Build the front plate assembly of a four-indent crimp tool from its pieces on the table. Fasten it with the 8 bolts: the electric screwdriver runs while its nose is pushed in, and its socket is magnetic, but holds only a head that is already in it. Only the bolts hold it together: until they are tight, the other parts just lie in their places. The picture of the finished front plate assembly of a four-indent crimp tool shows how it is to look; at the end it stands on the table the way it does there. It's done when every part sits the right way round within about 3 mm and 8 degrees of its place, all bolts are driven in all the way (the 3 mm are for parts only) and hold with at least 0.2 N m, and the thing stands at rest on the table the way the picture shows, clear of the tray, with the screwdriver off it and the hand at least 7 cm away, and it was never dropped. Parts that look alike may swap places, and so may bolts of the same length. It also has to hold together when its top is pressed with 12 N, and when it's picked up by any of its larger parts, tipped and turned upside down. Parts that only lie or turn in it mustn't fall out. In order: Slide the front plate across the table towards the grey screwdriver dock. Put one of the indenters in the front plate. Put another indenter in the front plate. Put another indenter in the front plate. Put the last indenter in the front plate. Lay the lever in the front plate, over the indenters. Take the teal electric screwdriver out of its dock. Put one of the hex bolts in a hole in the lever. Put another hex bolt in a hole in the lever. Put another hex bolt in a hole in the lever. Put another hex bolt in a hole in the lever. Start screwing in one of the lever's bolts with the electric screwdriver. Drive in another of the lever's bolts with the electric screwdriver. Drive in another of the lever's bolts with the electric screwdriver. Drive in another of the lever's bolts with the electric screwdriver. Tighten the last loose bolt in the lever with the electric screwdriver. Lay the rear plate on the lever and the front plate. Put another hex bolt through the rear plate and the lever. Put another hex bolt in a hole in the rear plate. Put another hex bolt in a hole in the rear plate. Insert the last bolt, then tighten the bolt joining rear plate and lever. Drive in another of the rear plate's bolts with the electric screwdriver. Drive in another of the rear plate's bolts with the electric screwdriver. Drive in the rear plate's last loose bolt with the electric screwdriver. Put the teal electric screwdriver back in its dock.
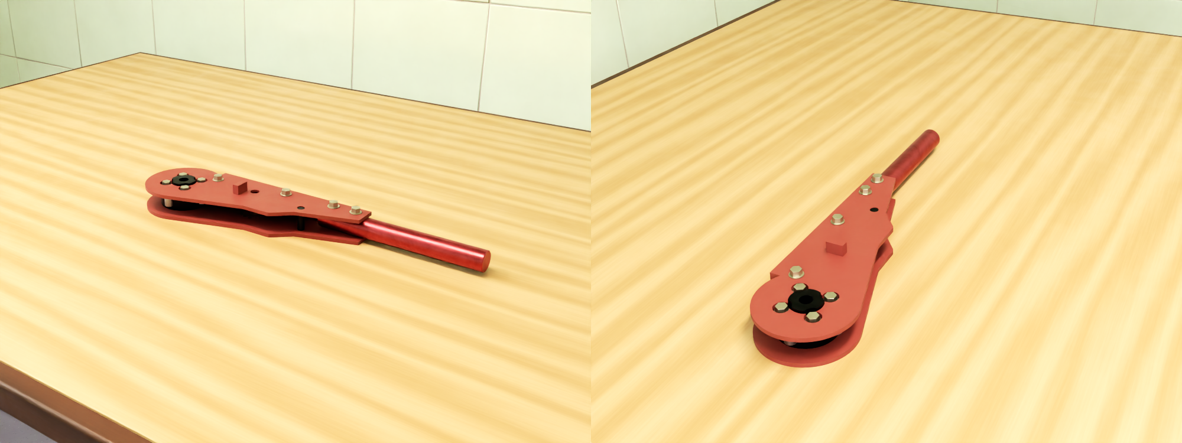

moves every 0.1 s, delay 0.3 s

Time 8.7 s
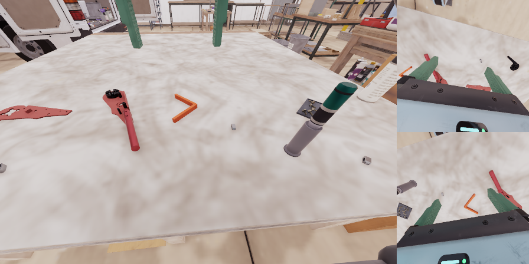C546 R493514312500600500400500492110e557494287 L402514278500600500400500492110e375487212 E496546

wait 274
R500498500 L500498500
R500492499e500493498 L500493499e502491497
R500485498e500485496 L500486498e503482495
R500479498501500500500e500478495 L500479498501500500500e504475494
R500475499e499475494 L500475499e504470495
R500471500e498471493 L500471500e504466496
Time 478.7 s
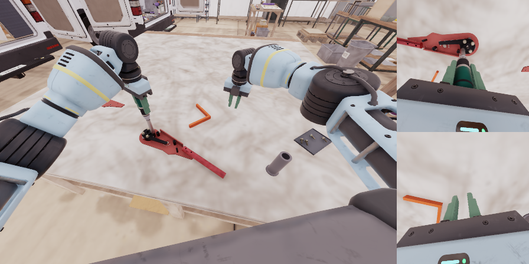C548 R544603383500600500588500453022e573541312 L448584353500600500421499561030e418553286 E490549

hold
hold
hold
hold
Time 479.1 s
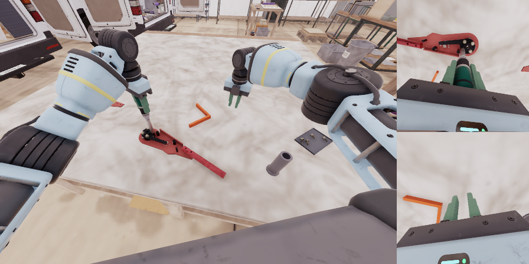C548 R544603383500600500588500453022e574540312 L448584352499600500421499561030e422558286 E490549

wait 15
L500505500
L501498500
L500491499e497489501
L499486498e492484500
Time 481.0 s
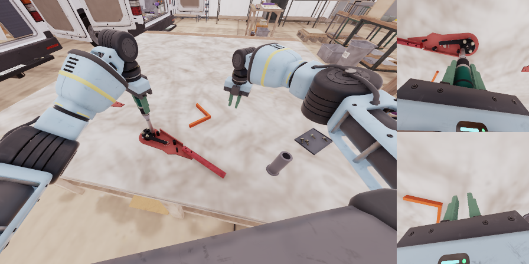C548 R544603383500600500588500453022e574540312 L448584352500600500421499561030e422558286 E490549

L497482494e488483499
L492488488e480490495
L487496484e474498491
L489503487
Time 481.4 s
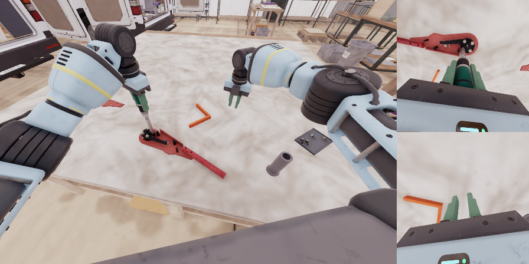C548 R544603383500600500588500453022e574540311 L448580352500600500421500561030e420555286 E490549

L494506493e488502495
L499505497
hold
hold
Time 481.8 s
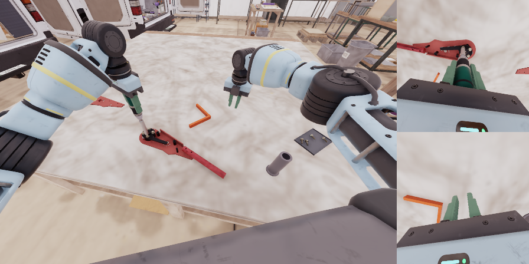C548 R544603383500600500588500453022e574541312 L444579347500600500421500561030e412553284 E490549

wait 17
L500501500
L499503501
L499505501
L499506500
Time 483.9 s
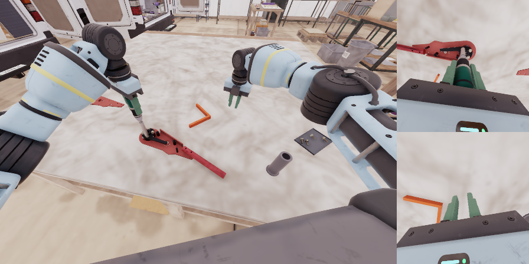C548 R544603383500600500588500453022e573541312 L444580346500600499421500561030e410553283 E490549

L500506500
L500507500
L500504500
L500505500
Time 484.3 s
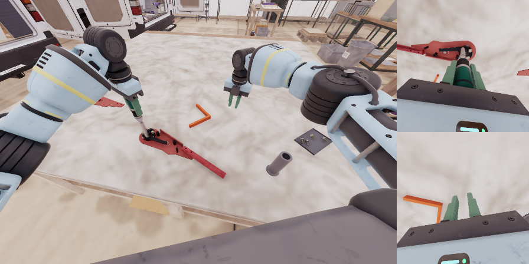C548 R544603383500600500588500453022e573541312 L444582346500600500421500561030e410554283 E490549

L500505500
L500505500
L500506500
hold
